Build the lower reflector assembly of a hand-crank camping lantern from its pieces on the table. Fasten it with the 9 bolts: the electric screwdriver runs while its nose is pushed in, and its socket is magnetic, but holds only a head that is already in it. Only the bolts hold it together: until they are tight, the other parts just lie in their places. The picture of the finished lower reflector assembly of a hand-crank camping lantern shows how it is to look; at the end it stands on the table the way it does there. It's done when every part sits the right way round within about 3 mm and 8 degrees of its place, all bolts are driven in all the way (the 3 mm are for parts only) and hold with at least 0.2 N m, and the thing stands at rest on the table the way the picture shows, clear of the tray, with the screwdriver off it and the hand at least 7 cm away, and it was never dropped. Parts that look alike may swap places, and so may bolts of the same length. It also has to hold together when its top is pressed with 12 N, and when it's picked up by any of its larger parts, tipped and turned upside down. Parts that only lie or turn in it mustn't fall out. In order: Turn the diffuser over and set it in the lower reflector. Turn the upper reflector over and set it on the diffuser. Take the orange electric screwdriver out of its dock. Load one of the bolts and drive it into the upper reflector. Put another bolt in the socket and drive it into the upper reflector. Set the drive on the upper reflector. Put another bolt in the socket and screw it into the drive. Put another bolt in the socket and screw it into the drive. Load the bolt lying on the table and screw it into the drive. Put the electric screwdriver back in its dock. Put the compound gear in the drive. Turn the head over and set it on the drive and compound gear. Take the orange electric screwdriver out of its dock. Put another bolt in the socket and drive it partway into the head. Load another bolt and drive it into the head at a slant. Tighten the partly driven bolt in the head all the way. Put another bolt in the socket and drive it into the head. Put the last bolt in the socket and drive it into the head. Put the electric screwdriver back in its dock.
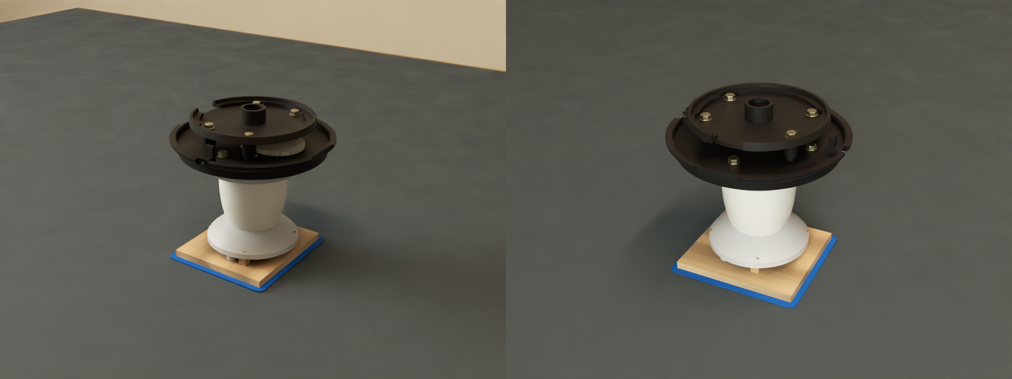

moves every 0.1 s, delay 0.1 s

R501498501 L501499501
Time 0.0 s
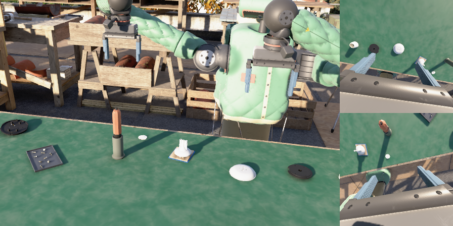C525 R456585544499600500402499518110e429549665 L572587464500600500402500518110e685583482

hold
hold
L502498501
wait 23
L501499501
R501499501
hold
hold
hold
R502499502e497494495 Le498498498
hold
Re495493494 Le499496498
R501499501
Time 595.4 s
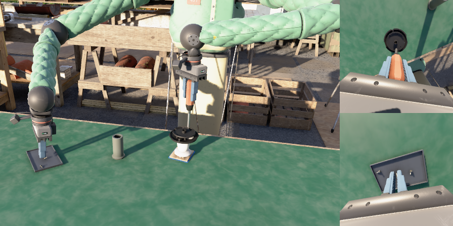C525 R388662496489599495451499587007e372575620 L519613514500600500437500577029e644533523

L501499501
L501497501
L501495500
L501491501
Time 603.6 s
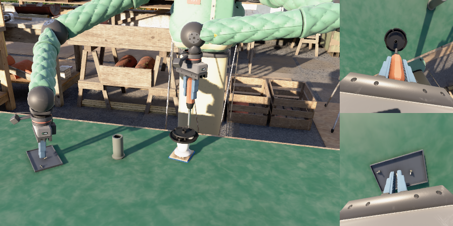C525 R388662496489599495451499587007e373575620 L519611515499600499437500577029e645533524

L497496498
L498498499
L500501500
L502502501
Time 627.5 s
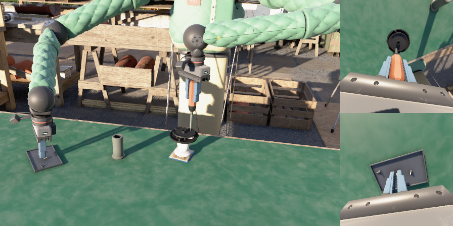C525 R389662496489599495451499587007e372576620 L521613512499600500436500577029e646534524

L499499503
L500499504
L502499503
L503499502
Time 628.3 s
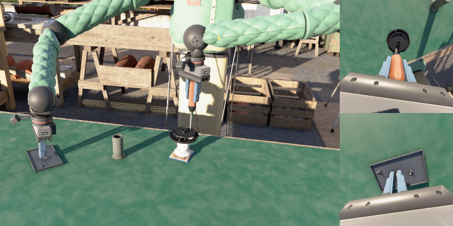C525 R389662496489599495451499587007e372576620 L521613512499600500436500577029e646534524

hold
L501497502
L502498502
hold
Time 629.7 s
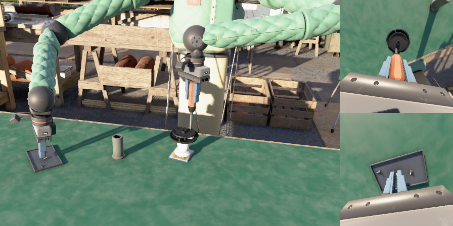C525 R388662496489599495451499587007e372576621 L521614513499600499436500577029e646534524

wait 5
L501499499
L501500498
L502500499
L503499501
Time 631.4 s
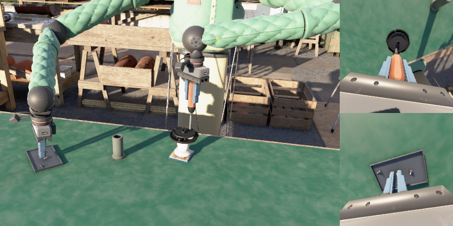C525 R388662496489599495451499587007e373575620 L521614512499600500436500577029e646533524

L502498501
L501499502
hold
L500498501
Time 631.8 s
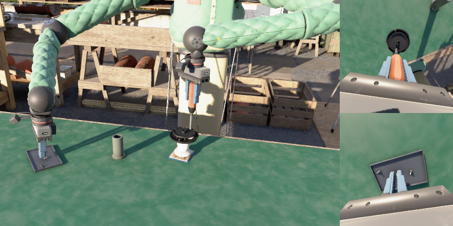C525 R388662496489599495451499587007e373575620 L521614513499600500436500577029e646533524

L500498500
L501498499
hold
L502499501
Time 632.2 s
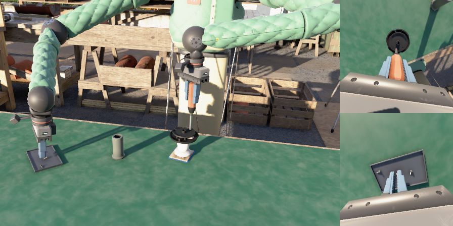C525 R388662496489599495451499587007e372575620 L521614512499600500436499577029e646533524

hold
L502498502
L501498501
hold
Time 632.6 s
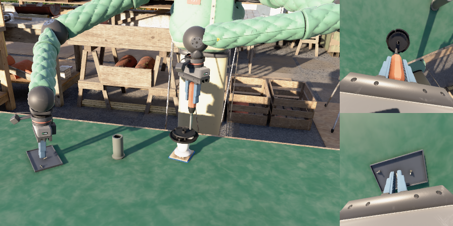C525 R388662496489599495451499587007e372575620 L521614513499600500436500577029e646533524

hold
hold
hold
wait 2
L501499500
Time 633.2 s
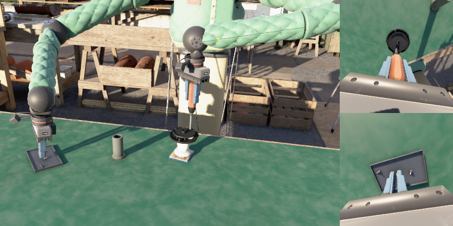C525 R388662496489599495451499587007e372575620 L521614512499600500436500577029e646533524

L501500500
L501501500
L501502500
L501502500
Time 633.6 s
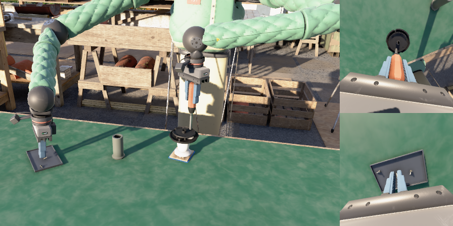C525 R388662496489599495451499587007e373575620 L521615512499600500436499577029e646533524

L501503500
hold
hold
hold
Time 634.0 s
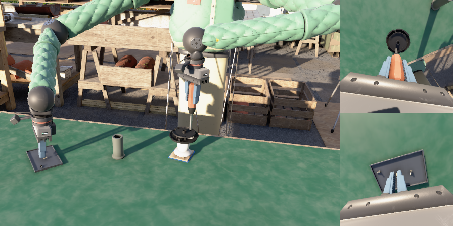C525 R388662496489599495451499587007e373575620 L521615512499600500436499577029e646534524

L501502501
hold
hold
hold
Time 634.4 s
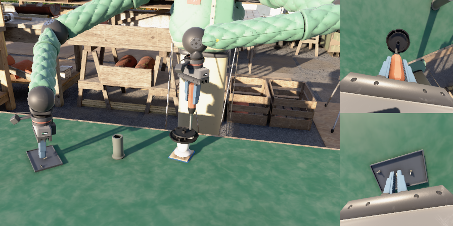C525 R388662496489599495451499587007e373575620 L521615512499600500436500577029e645534524

L501503501
hold
hold
hold
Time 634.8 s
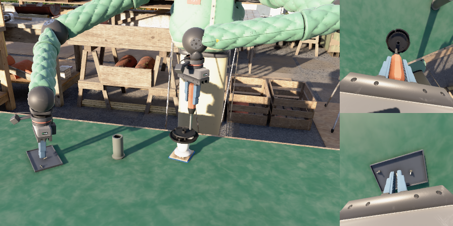C525 R389662496489599495451499587007e373575620 L521615512499600500436500577029e645534524

L501500501
L501499501
L501498500
hold
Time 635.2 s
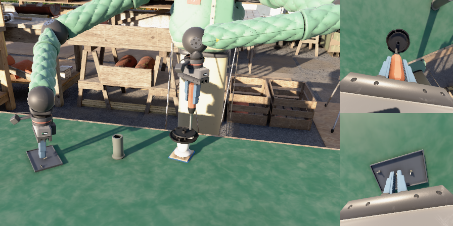C525 R388662496489599495451499587007e373575620 L521615512500600500436500577029e646534524

hold
hold
hold
hold
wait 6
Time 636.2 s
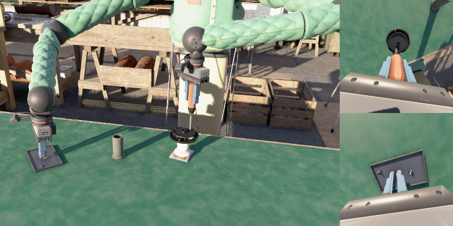C525 R388662496489599495451499587007e373575620 L521615512499600500436500577029e646534524

hold
hold
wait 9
L501499501
L500499501498500499500
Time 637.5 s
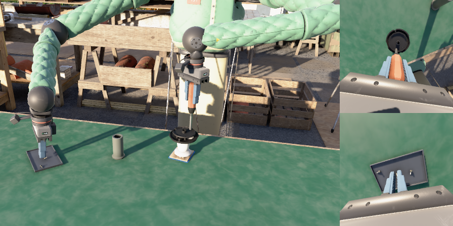C525 R388662496489599495451499587007e373575620 L521615512499600500436500577029e646534524

L497499502497500496500
L494499503496500493500
L491500505495500490500
L489500505494500488500
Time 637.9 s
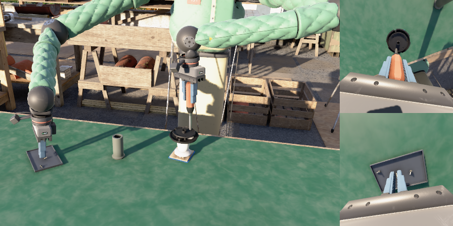C525 R388662496489599495451499587007e373575620 L518615514509599496436509577029e637531521

L488501506493500486500
L488502506493500486500
L488502506494500487500
L489503506494501487500
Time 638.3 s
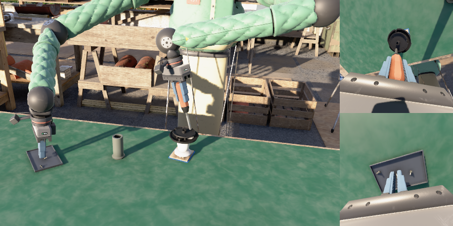C525 R388662496489599495451499587007e373575620 L513616516531594487441530575029e618528518

L490503506494501488500
L492501505495500491500
L494498503497500494500e473498499
L496493502
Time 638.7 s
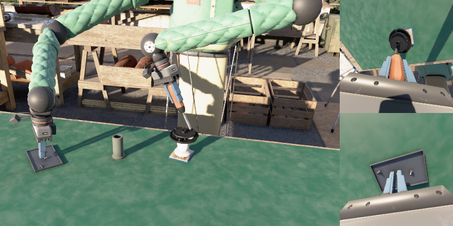C525 R389662496489599495451499587007e372575620 L509617517544588480446543572029e604526517

L498489502500500498500
L498486503500500499500e489488500
L499488503e489484500
Re507503491 L499490501e490485500
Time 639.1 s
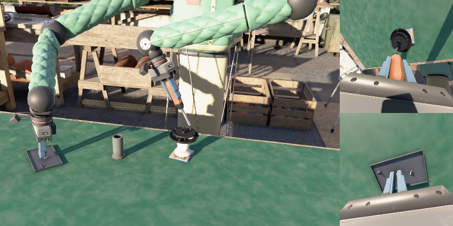C525 R388662496489599495451499587007e373574620 L508613518545587480447544572029e601520517

L501495501
L501497500e494498500
Re506504492
Le494502500
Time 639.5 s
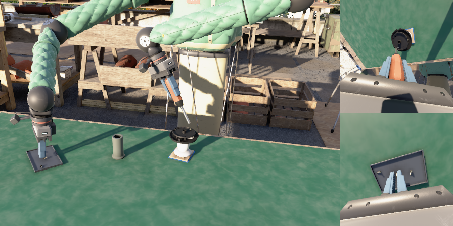C525 R388662496489599495451499587007e373574620 L507612517545587480447544572029e600517517

hold
hold
hold
hold
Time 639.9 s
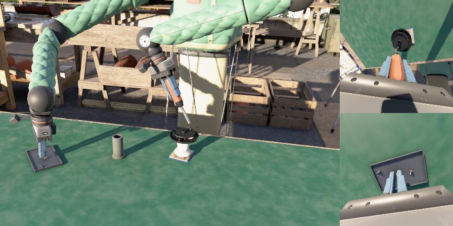C525 R388662496489599495451499587007e373575620 L507612518545587480447544573029e600517517

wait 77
R501499501
R501500501
R500501502500499501500
R500501502
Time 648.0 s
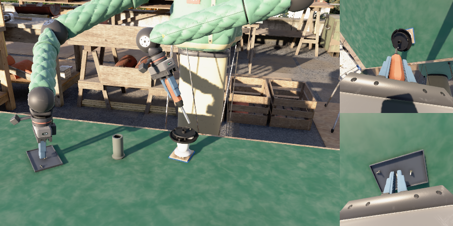C525 R388663496489599495451499587007e373575620 L508612518545587480447544573029e600517517

R501501501500499500500
R501502500
R501502500
R501502501
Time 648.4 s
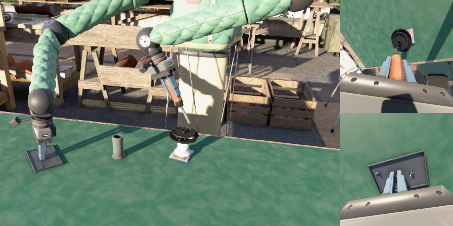C525 R388665496489599495450499587007e373576620 L507612518545587480447544573029e600517517

R501501501
R501501501
R501498501
hold
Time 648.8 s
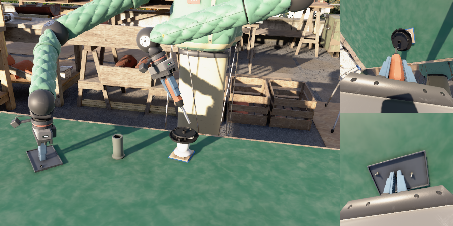C525 R388665496489599495450499587007e373576620 L508612518545587480447544573029e600517517

hold
hold
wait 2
R502498501500500500493
hold
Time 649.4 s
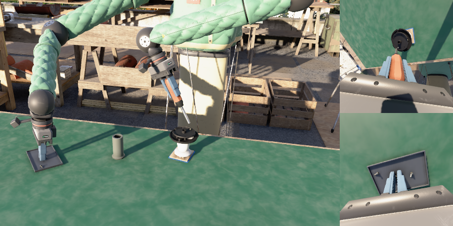C525 R388665496489599495450499587002e373576620 L507612518545587480447544573029e600517517

hold
hold
hold
hold
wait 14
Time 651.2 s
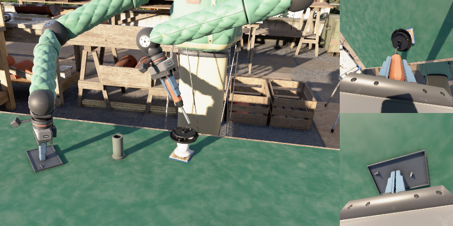C525 R388665496489599495450499587002e373576620 L507612518545587480447544573029e600517517

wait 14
R501496501
R500493501
R502488502 L501497500499499501500
R507482503501500498500 L499496500499496503500
R515478504503500496500 L498495499498493504500
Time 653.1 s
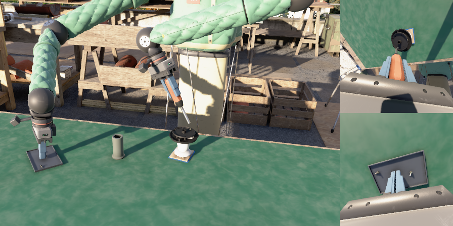C525 R389662497490599495450499587002e372574621 L507612517544587480446544571029e601517517

R524475505505499493500 L497493497497490506500
R532475506507499490500 L495492496497488508500
R539477506509499487500 L494491496497487509500
R545480507510499485500e513504480 L494491496497486509500
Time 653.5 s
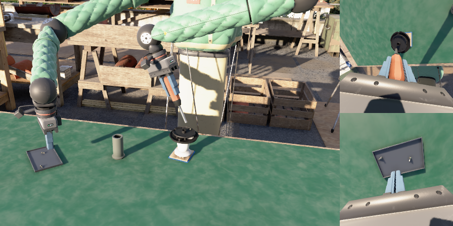C525 R400652498502600503449498586002e373574619 L505610516538591484431540560029e605518517

R548480508511499485500 L495491496497485508500
R547481509511499485500 L495491496497486508500
R548483509510499484500 L494491496497485509500e504506500
R547484509510499484500 L494492497498485509500
